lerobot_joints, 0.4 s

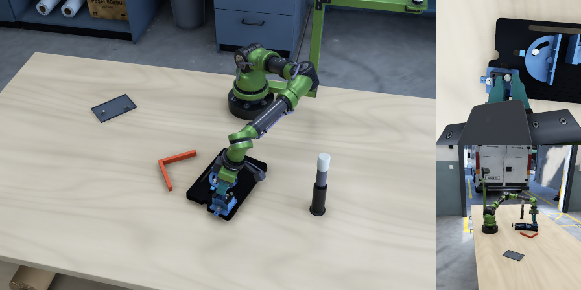R joints -51 70 -81 83 27 91 38, 485 19 82, -1 -28 -96, -100 3 1, 15. Camera 1487 334 1287, -68 -22 -70, -26 97 -5
{"j1.pos": -50.7, "j2.pos": 70.2, "j3.pos": -80.5, "j4.pos": 83.0, "j5.pos": 27.1, "j6.pos": 91.3, "j7.pos": 38.0, "grip.pos": 16}

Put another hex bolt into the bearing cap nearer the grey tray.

{"j1.pos": -50.8, "j2.pos": 69.0, "j3.pos": -81.0, "j4.pos": 82.3, "j5.pos": 25.4, "j6.pos": 92.7, "j7.pos": 37.9, "grip.pos": 16}
